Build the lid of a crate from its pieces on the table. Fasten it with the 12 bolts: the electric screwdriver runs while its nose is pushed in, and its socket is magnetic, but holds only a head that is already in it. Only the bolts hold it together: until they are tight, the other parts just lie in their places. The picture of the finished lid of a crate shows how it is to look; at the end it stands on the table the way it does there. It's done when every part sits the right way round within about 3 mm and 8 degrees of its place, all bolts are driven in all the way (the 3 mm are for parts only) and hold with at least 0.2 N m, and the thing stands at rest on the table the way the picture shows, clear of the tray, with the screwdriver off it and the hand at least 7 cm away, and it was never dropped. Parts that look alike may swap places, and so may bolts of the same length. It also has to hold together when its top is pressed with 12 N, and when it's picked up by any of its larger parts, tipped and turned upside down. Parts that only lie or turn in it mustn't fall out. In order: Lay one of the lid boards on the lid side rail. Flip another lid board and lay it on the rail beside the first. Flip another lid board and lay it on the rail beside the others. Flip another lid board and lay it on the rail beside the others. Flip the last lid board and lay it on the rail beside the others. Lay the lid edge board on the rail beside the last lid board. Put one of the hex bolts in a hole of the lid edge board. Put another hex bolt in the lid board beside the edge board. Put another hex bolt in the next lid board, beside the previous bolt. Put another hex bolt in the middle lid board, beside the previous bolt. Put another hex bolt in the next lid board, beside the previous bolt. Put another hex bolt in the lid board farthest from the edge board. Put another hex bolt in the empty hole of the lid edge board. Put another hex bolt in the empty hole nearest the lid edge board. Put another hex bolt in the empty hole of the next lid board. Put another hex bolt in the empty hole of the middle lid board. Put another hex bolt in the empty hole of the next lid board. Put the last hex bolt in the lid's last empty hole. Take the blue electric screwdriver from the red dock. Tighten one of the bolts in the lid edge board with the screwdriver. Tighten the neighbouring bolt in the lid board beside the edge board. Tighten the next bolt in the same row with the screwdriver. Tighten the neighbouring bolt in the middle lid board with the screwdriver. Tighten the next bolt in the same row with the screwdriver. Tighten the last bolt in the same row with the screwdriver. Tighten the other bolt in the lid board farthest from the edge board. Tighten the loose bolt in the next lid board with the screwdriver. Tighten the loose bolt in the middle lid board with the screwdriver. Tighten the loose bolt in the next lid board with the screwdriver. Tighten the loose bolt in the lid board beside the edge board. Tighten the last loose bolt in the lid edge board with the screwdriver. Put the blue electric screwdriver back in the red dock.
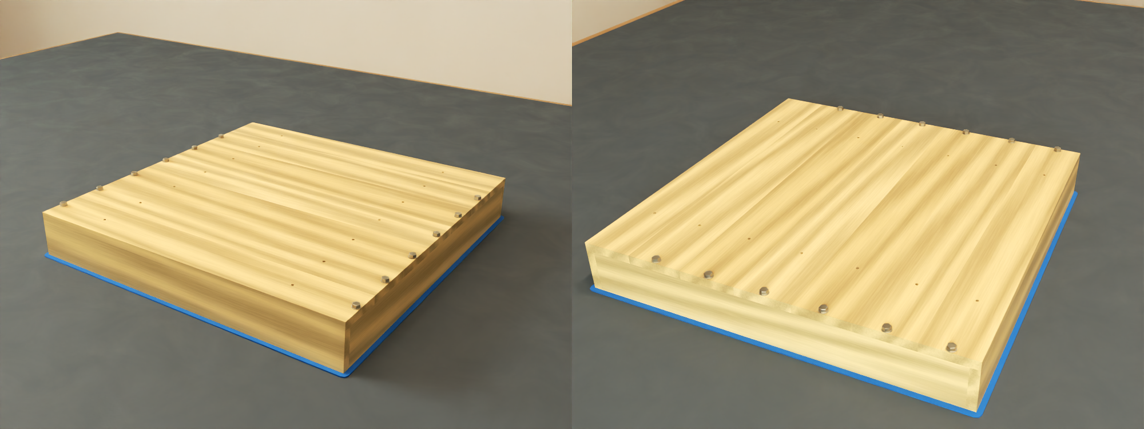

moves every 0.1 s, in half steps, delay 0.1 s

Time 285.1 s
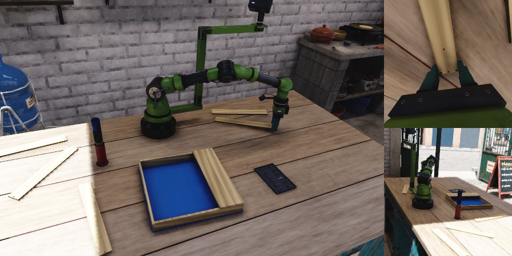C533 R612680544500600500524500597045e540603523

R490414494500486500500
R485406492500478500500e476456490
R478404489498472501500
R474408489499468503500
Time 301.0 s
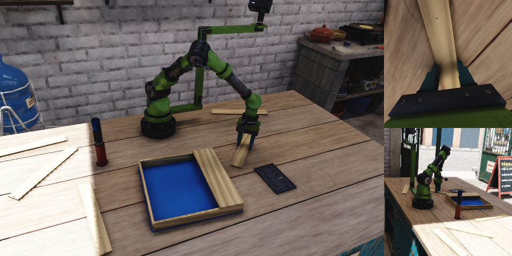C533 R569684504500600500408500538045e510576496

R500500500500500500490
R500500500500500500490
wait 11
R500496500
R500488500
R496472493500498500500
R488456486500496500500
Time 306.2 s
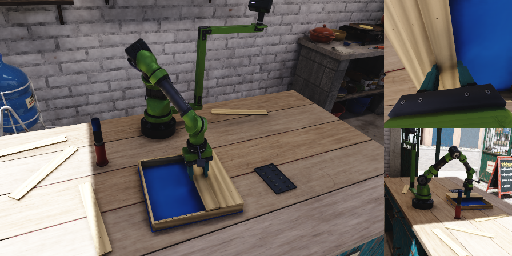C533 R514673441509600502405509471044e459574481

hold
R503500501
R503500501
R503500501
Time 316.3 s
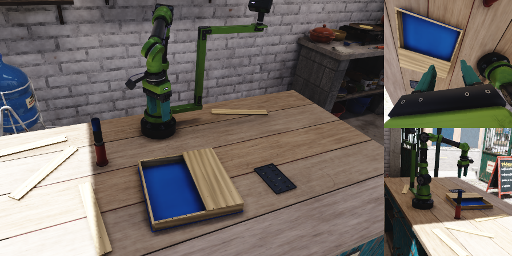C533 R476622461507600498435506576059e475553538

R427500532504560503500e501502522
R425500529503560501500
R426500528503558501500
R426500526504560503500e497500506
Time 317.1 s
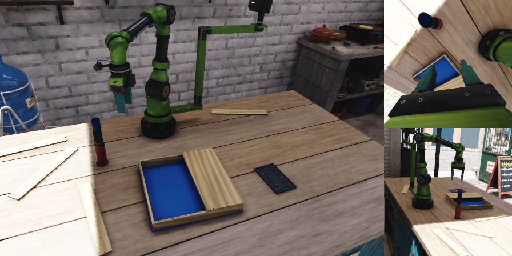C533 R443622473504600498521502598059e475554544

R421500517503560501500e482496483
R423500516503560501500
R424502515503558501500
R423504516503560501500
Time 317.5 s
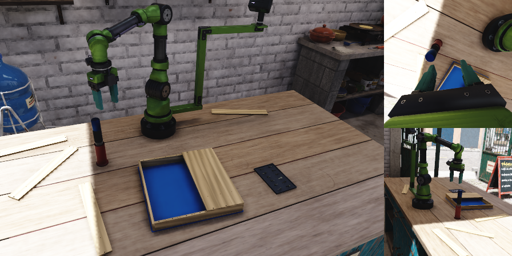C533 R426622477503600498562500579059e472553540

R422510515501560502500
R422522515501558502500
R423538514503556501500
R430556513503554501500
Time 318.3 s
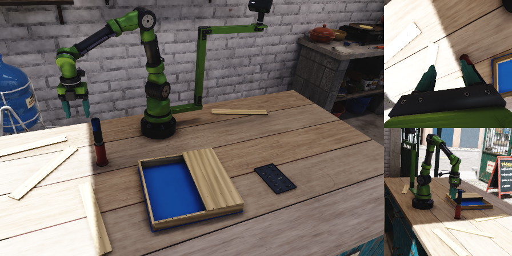C533 R396642483501600500600499508059e458554522

R455598513501536502500
R458600511500534500500e453536425
R459600513498532501500
R466590509499526503500e458546434
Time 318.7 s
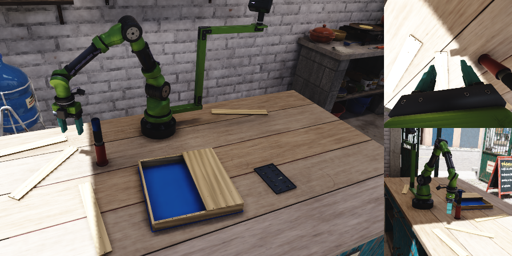C533 R386663486501600500598499480059e448560507

R479576507501518502500
R488554502501510502500e480534458
R494530501500506500500
R498514501e499510485
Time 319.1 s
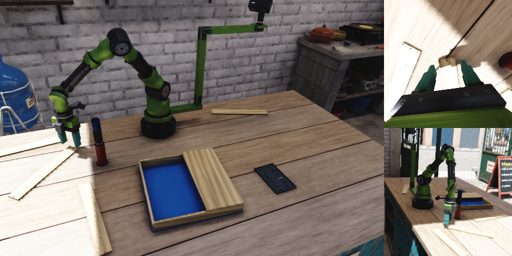C533 R381678488501600501595500467059e440569495

hold
hold
hold
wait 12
R500504500
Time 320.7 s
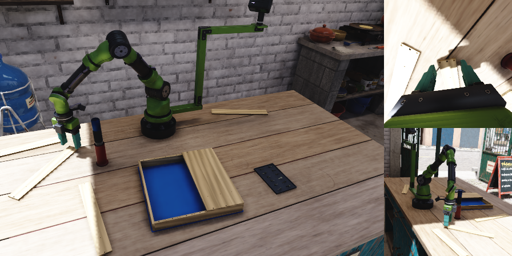C533 R381679488501600501594500467059e440571493

R500512500
R499520503
R499526503500502500500
R499524503
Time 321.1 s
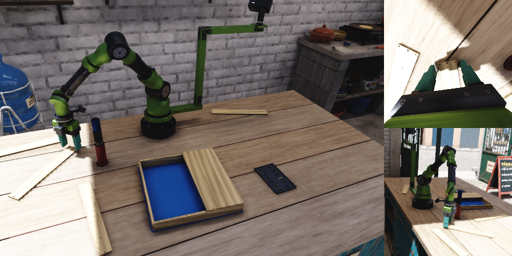C533 R381682488501600501594500467059e438572492

R501516502
R501508502
hold
hold
hold
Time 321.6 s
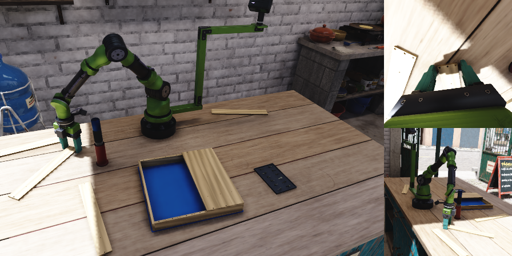C533 R381684488500600500594500466059e437573491

hold
R500502500500500500497
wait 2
R500502500500500500509
R500502500500500500497
hold
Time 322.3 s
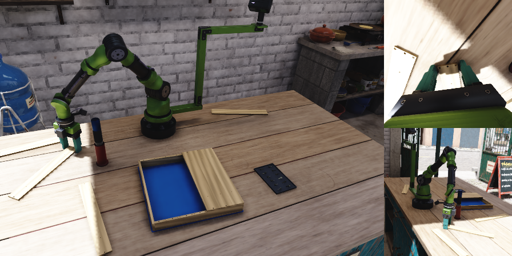C533 R381684488500600500594500466056e437573491

hold
hold
R500502500500500500497
hold
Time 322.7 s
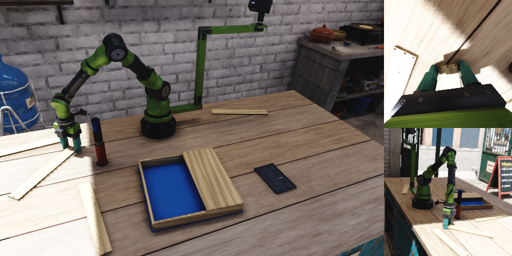C533 R381684488500600500594500466051e437573491

R502502499500500500497
hold
R500502500500500500497
hold
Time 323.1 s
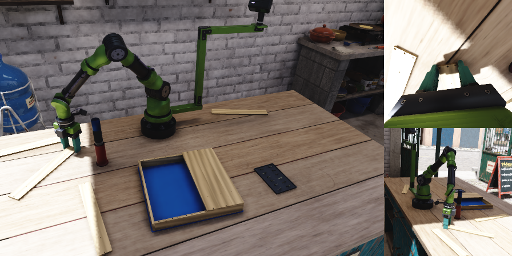C533 R381684488500600500594500466045e437573492

R500502500500500500497
hold
hold
R500502500500500500496
R500502500500500500509
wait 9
R500498500
R500488500
R500468500
R500446500
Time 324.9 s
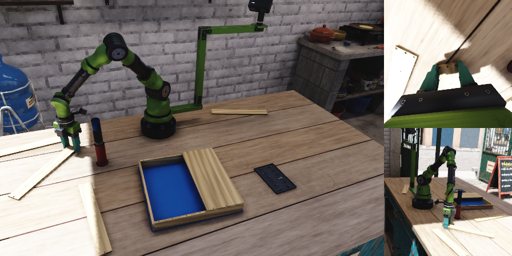C533 R381683488500600500594500466045e437573492

R500426500
R500410500
R499404498
R500404500
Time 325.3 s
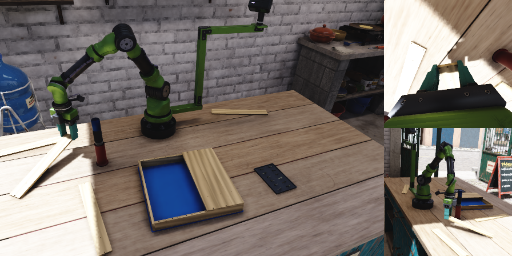C533 R381665488500600500594500466045e444566498

R500404500
R500404500
R502406499
R504410500500498500500
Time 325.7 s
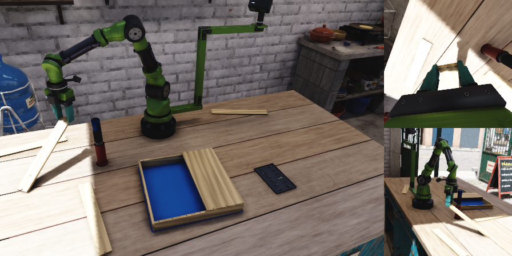C533 R381644488500600500594500466045e451560506

R507414501
R507420501501498497500
R507428501501498497500
R510438502500498500500
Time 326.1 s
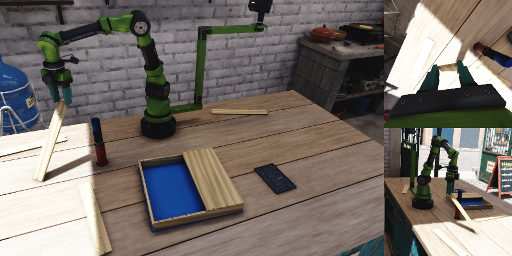C533 R383626488501600500595500468045e455557513

R512446501
R512456501500496500500
R512464501
R510472502
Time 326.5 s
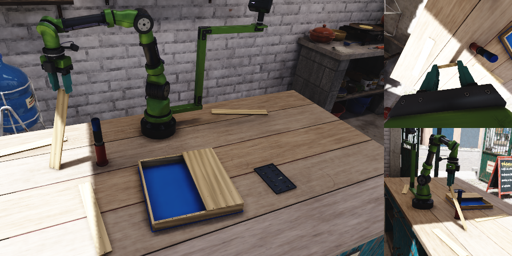C533 R385615489500600500595500470045e457555517

R512472501500498500500
R515468499500496500500
R528464497500492500500
R547462495500488500500
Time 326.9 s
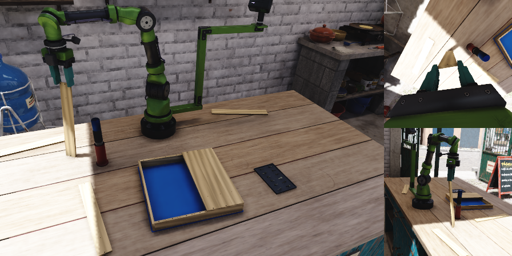C533 R389607489500600500596500473045e459554522

R565468495500486500500
R580478496501482497500
R589490500501478497500
R593498509500478500500
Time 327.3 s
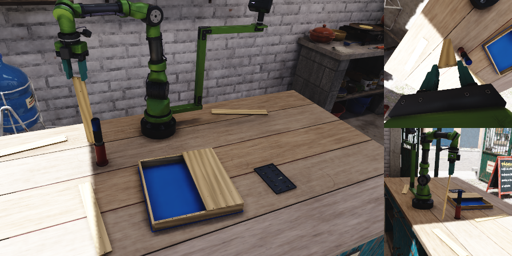C533 R403602488500600500599500484045e464553533

R594502515500478500500e507512598
R591506522501476497500
R586510525501476497500
R575512526501480497500
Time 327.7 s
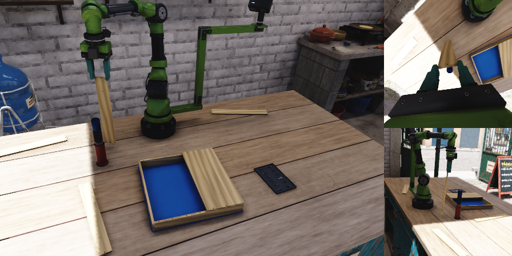C533 R425603492499600500600501504045e466557558

R560512523501484497500
R541510517502488499500
R522506511500494500500
R509502504
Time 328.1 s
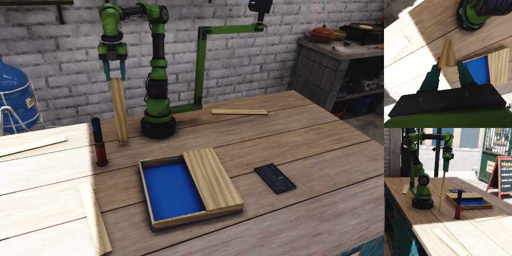C533 R434605496500600501599500512045e467559565

hold
R500500500
hold
R500500500500500500490
R500500500504500500500
R501502497509500500500
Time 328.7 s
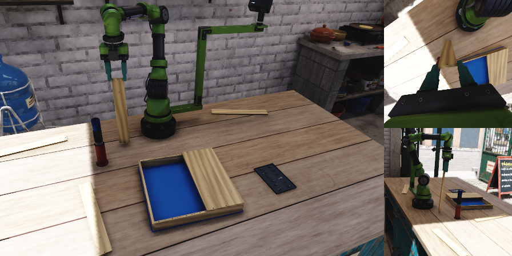C533 R435605496500600500599500513045e467560566

R501504493517500502500
R502506490527500504500
R501508486537498505500
R501510481541498505500
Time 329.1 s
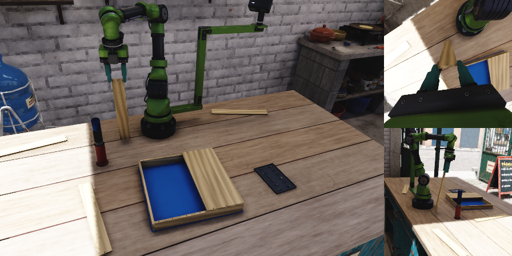C533 R435606495499599513599500512045e466557559

R503514471540500506500
R507522458532500505500
R508528443522500504500
R510532429510500502500
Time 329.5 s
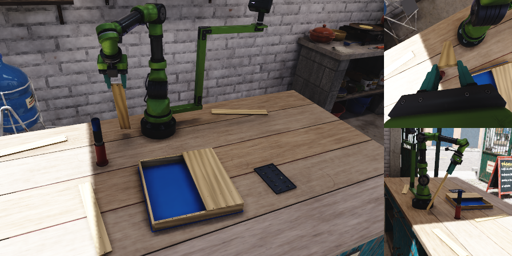C533 R436610487494590543599500513045e466553533

R510536420500500500500
R512540416493500499500
R513544414486500499500
R513550414480500497500
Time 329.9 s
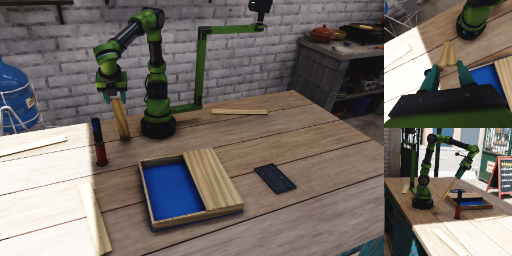C533 R438618470494590543599500513045e466555516

R512556416478500498500
R510562420478500498500
R511566426478500496500
R509570432478500496500
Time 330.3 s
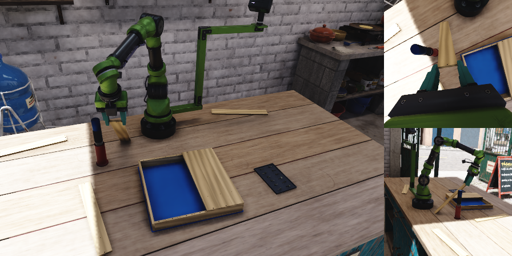C533 R441629454496595532599500513045e467557508

R507574437478500498500
R507578440478502498500
R506582447478502498500
R505584454478500498500
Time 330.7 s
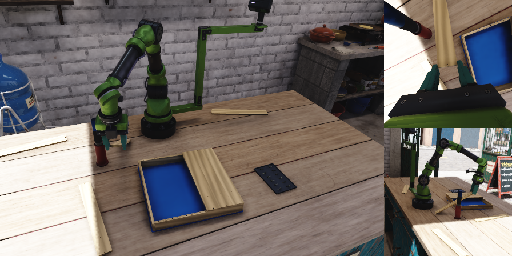C533 R442645440497598518599500513045e466561499

R504584461480500497500
R503584467483500498500
R502578474486500499500
R501568481488500499500
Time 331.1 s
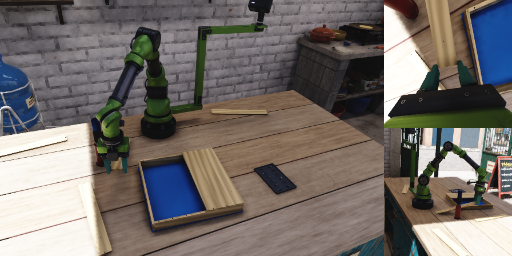C533 R444664432499600506599500513045e465566491

R500556487
R501548493
R500538496497500499500
R499530498
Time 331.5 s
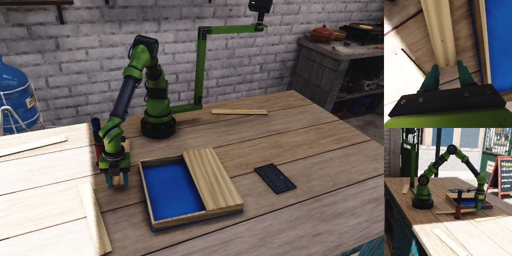C533 R444677429500600501599500513045e464570484

R499524498
R500518500
R500512500
R500508500
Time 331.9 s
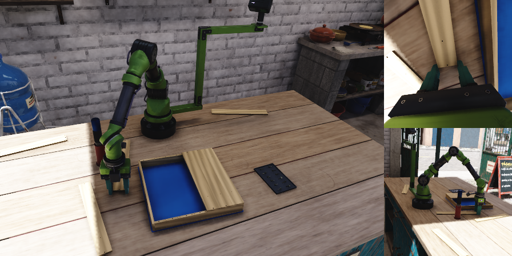C533 R444683428500600500599500513045e463573482

R499506498
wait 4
R499506498500500500515
hold
hold
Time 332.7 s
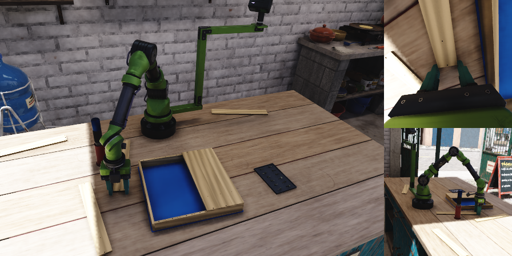C533 R444683428500600501599500513045e463573481

R499506498498500501500
hold
hold
hold
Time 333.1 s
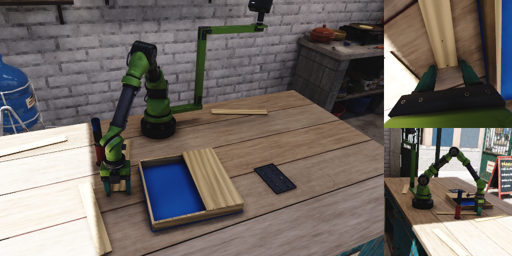C533 R444684428500600500599500513060e463573481

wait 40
R501498502
R502492504
R499486512
R497482524
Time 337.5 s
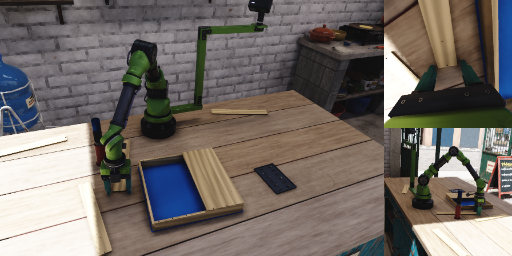C533 R444683429500600500599500513060e463573482

R493480542
R491478559
R491480568
R492484566
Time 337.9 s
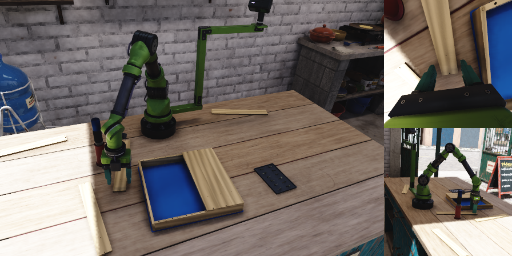C533 R442679439500600500599500513060e463567489

R493490551
R496496534
R496498518
hold
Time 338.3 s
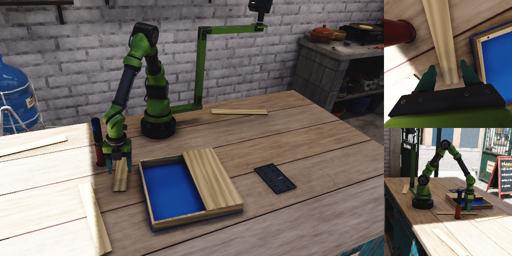C533 R441677449500600500599500513060e463562497

hold
hold
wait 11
R501502502
R499510503
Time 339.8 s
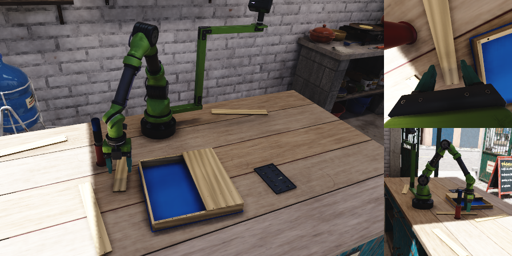C533 R441677449500600500599500513060e463562497

R500518504
R500526504
R500530504
R500522504
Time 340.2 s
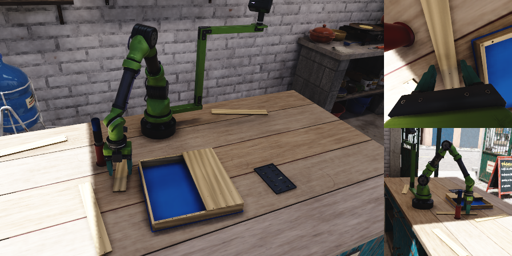C533 R441681450500600500599500513060e462563495

R499512503
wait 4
R500500500500500500460
R500500500500500500460
R500500500500500500460
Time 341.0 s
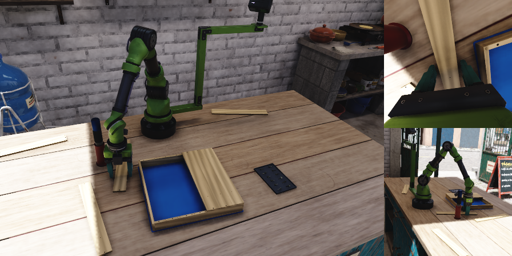C533 R441683450500600500599500513060e462564493

hold
R500500500500500500460
R500500500500500500460
R500500500500500500490
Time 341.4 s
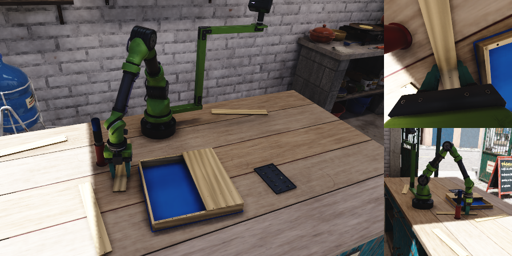C533 R441683450500600500599500513044e462564493

R500500500500500500490
R500500500500500500490
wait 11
R500496500
R501490497
R504476495
R511458492
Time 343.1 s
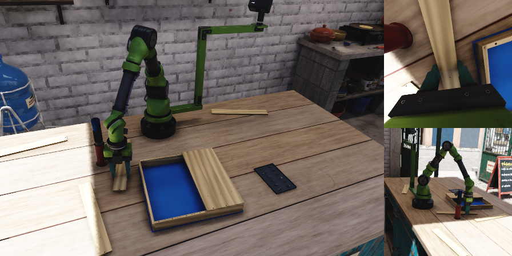C533 R441682450500600500599500513044e462564494

R526446484502498499500
R546440476501496497500
R565444470499496498500
R581458468499494498500
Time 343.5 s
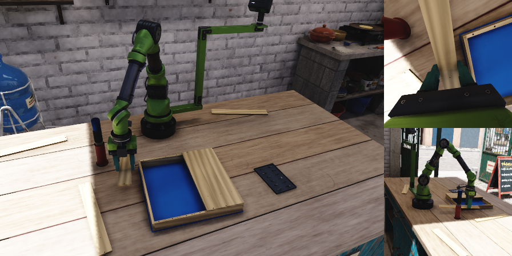C533 R448670446501600500599499515044e465560500

R590474465500494496500
R596488463502494495500
R599496461502492495500
R600498458500492496500
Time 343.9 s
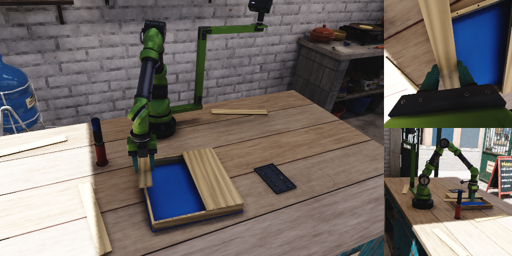C533 R468665438503600501598497519044e471560500

R599500456500494496500
R599502456500494496500
R597506457501492497500
R595510461501492497500
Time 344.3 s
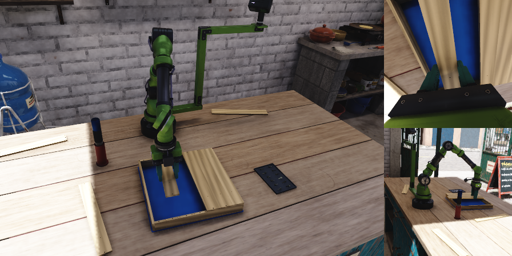C533 R490665429506600501597494524044e477564493

R583514465503494496500
R565516472501496497500
R544518481501496497500
R522516490
